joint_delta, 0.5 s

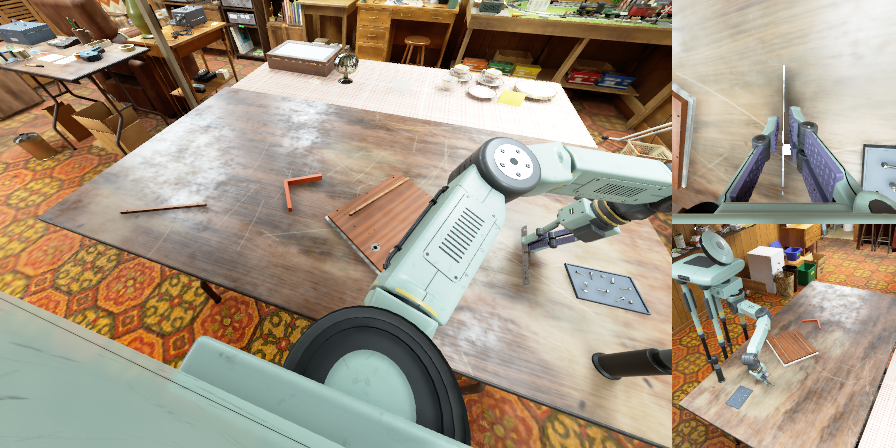R joints 14 101 105 62 80 99 -67, 704 -377 787, 4 32 -95, -10 -94 -32, 13. Torso joints 582. Base. Head 19 53. Camera 226 24 1303, 56 19 -80, 32 -95 0

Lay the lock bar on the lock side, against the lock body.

R499499501501501498500487 B500500500
